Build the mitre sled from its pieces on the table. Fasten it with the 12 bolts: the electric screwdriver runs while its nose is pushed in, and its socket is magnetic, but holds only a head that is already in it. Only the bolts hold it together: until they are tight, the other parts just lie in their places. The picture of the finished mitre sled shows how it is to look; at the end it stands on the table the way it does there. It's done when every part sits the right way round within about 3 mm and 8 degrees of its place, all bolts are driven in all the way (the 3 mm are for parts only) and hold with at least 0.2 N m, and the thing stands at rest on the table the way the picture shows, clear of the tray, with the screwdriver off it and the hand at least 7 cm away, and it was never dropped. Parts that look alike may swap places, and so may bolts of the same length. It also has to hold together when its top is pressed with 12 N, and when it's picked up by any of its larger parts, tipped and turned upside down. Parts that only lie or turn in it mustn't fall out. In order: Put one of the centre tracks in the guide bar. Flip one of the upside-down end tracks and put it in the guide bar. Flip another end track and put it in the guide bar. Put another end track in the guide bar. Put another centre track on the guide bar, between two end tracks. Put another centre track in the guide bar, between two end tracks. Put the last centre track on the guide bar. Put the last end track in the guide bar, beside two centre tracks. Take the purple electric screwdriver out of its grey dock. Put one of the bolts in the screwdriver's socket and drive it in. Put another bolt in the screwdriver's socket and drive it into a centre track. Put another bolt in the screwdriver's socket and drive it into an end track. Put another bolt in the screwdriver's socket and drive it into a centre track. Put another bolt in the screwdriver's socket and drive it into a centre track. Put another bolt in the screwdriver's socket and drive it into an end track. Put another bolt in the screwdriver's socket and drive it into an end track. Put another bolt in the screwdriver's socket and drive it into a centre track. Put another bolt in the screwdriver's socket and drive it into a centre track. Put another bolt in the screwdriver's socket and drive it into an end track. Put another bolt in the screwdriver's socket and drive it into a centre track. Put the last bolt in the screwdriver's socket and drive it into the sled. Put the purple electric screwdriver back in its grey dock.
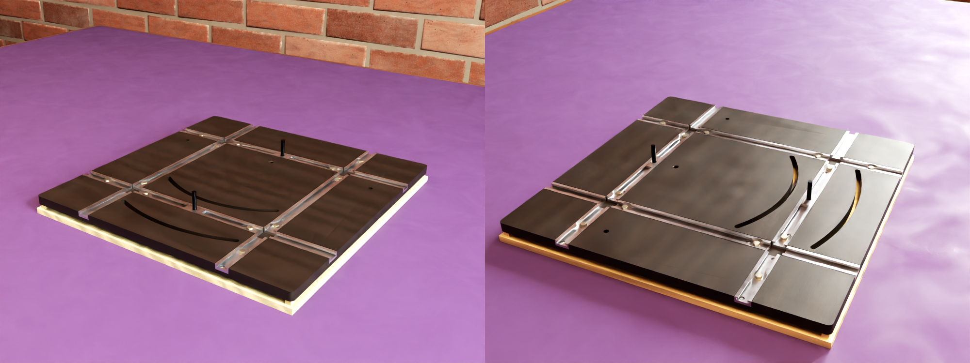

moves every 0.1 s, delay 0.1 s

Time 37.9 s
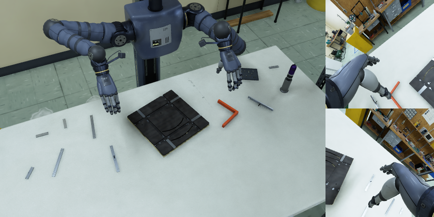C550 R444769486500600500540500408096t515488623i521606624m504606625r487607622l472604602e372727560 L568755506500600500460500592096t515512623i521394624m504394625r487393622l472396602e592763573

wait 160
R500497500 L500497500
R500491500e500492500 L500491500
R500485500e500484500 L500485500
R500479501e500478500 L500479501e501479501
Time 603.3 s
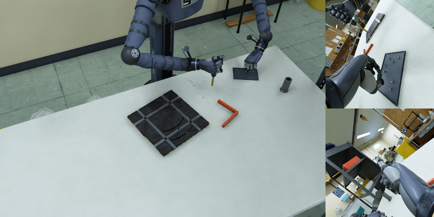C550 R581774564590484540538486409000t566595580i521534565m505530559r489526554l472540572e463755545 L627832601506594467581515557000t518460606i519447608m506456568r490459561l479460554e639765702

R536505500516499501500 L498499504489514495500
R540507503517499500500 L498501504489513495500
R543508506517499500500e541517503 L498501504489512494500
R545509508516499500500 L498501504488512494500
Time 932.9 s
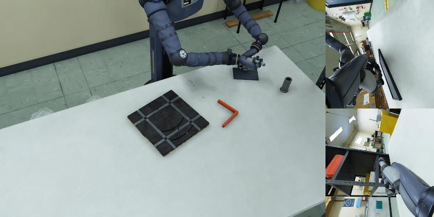C550 R637789584588464530542532415000t554600578i522535562m506530559r489527554l473539571e518772563 L623835604500550413600500500000t518460606i519448608m507456568r490459561l479460554e612789710

R499505504
hold
hold
hold
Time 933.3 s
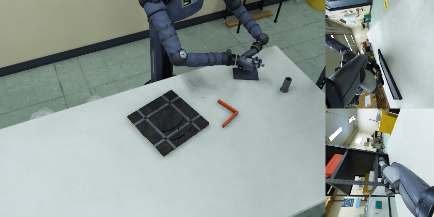C550 R637790585588464530542532415000t554600578i522535562m506530559r489527554l473539571e518773564 L623835604500550413600500499000t518460606i519448608m507456568r490459561l479460554e613789710

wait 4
Li501503498
Lt500499500
R500500500501500500500 L500500500
hold
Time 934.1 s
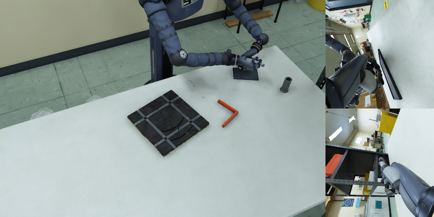C550 R637790585588464530542533415000t554600578i522535562m506530559r489527554l473539571e518773564 L623835604500550413600500499000t518461607i520448608m507456568r490459561l479460554e613789710

Lt500498499i500503498
L500499500t500495497i500504497m500500499r499499499l500499499
Li500505497m500500497r499499497l500499498
L500498499t501494497
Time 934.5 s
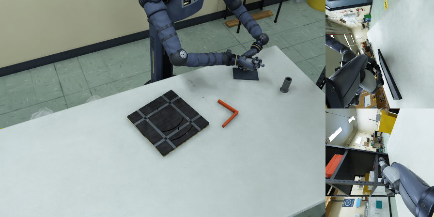C550 R637790585588464529542533415000t554600578i522535562m506530559r489527554l473539571e518773564 L624835604500550413600500499000t517461607i519448607m507456567r490458559l479459554e613789710

L499497499m500500497r500499497l500499498
L499497498m500499498
L499498498r500499498
L500498497l500500499
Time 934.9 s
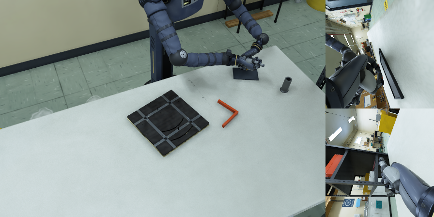C550 R637790585588464529542533415000t554600578i522535562m506530559r489527554l473539571e518773564 L623834604500550413600500499000t518461607i519448607m507455563r490457557l478458552e613789710

L500498497
Lm500500499
L500499498t499494497
L499500497
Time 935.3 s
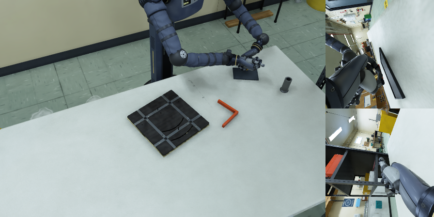C550 R637790585588464530542532415000t554600578i522535562m506530559r489527554l473539571e518773564 L623834603500550413600500499000t518461607i519448608m507455563r490457556l478458551e613789709

L499500497
L500500498
hold
hold
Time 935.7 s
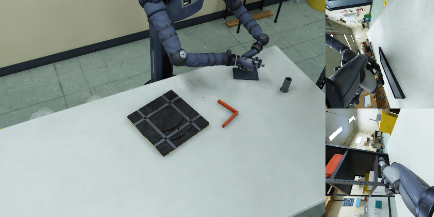C550 R637790585588464530542532415000t554600578i522535562m505530559r489527554l473539571e518773564 L623834602500550413600500499000t518461607i519448608m507455562r490457556l478458551e613789709

Ri500501499 L500499499
hold
hold
hold
L499499499501500500500t500494496i502507495
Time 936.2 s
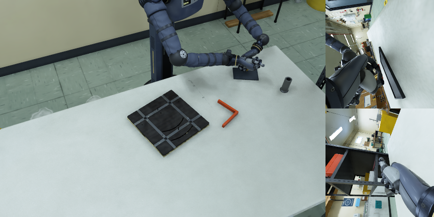C550 R637790585588464530542532415000t554600578i522535562m505530559r488527553l473539571e518773564 L623834602500550413600500499000t518460607i519448608m507455562r490457556l478458551e613789709

L499499499503500500500t500493496
L500498500507500500500
L499498502511500500500i498507496
L499497502513500500500
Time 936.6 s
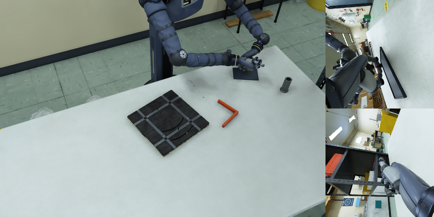C550 R636790585588464530542532415000t554600578i522535562m505530559r489527553l473539571e518773564 L623834603500558419600500500000t517460606i522448608m507455562r490457556l478458551e616787708

R500499501501501500500 L499497501514500500500
L500497501512500500500i502508495
L500498501508500500500
L500498501504500500500
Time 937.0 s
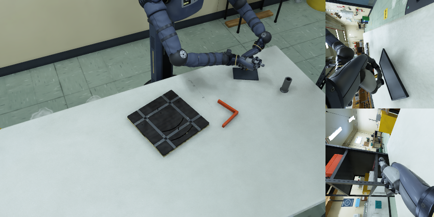C550 R637790585589464530542533415000t554600578i522535562m506530559r489527553l473539571e518773564 L623833603500571429600500500000t518460606i521448608m507455562r490457556l478458551e620785706

L499498500501500500500i500507495
R500499500 L499498499497500500500
L499497498494500500500
L500495497492500500500
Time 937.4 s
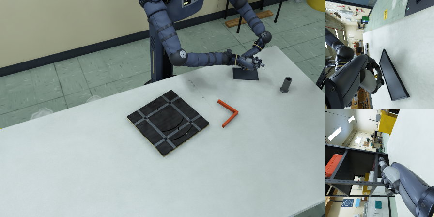C550 R637790585589464530541533415000t554600578i522535562m506531559r489527553l473539571e518773564 L623833603500569427600500500000t518461607i519448608m507455562r490457556l478458551e620785707

L500495496491500500500
L500495496492500500500
L500495497494500500500
L500495498
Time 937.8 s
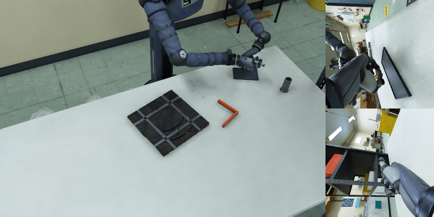C550 R637790585589465530542532415000t554600578i522535562m506531559r489527553l473539571e518772563 L623832602499561421600500499000t519460606i519448608m507455562r490457556l478458551e617786708

L500496498498500500500t498494497
Lt498495497
Lm500500501
Lt498497499i501504497r500500501l501500501
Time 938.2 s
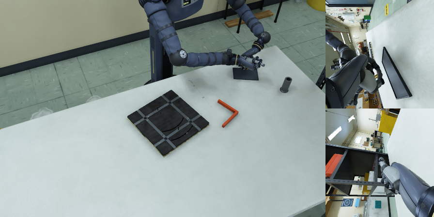C550 R637789585589465530542533415000t554600578i522535562m506531559r489527553l473539571e518772563 L623831602499560420600500499000t519460606i519449608m507455562r490457556l478458551e617787708

Lm500500503r500501502l501501502
L501497499
L501498500
L501500501t497497498i500503497
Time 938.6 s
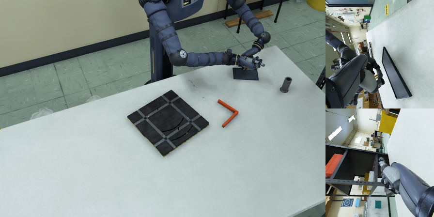C550 R637790585589465530542532415000t554600578i522535562m506531559r489527553l473539571e518772563 L623832602499559420600500499000t519461608i520450607m507455565r490458558l479459553e617787708

L501503502t499496497i500502500
L501505504r500500501
L500506505m500501501l500500501
L499508506m500501502
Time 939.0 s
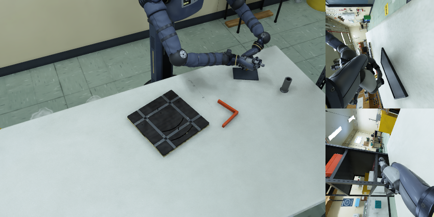C550 R637790585589464530542532415000t554600578i522535562m506531559r489527553l473539571e518773564 L623833604499559419600500499000t518460606i520450607m507455566r490458559l479459553e617787709

L499508505t499498499i500501500r500500501l500501502
L499506504m500500502r500501502
L500503502
L500501501
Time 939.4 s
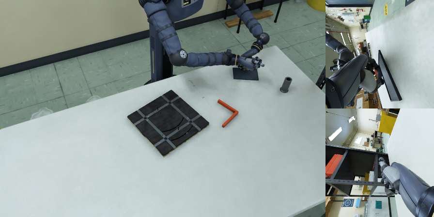C550 R637790585589464529541533415000t554600578i522535562m506531559r489527553l473539571e518773564 L623836605499559419600500499000t518460606i519450607m507456568r490459561l478460555e616787710

Lm499500501
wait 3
R500499500 Lt500498499i500501499l501500501
R500496498 L500498503t500499499i500499499m500500502r500500502
R498492495 L500495505501500500500t500503500i499495500r500501503l501501502
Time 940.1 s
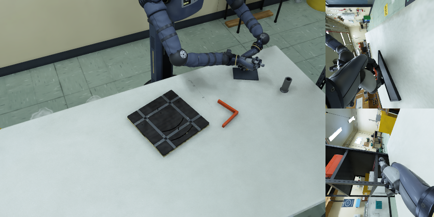C550 R637790585589464529541533415000t554600578i522535562m506531559r489527553l473539571e518773564 L623836605499559419600500499000t518460606i519450607m506456569r490459561l479460555e616787710

R493487488499501501500e493491487 L502490505504498500500t500505500i499492501m500499503r500501505l500501504
R486485481497503502500 L505487503507497501500i499493501m500500502r500501503
R475487474495505503500 L507485497511495503500t500503500m500500502r500500502l500500502
R464491470493507504500e468488477 L509485490513492505500m500500502
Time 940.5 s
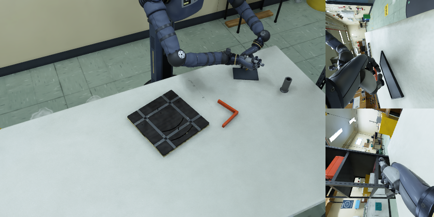C550 R632785579590466528538531413000t554600578i522535562m506531559r489527553l473539571e512769557 L625832607501565424600501503000t518464606i518442608m506456572r490460566l479461559e620784711

R458493468492508505500 L509486487513490506500m500500502e510496485
R457494468492508505500 L508488488513489506500
R457495467492508504500 L508489489513488506500
R457496467492508503500e462488487 L508489489513487507500
